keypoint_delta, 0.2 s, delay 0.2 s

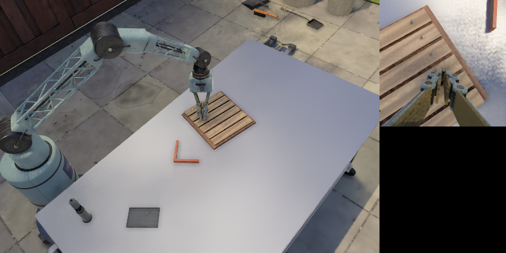R -69 1359 1163, -4 95 -30, -99 -1 10, 5. Base. Camera 1404, -8 78 62, 99 10 0

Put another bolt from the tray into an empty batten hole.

R500500500515500498485500502 B500500500
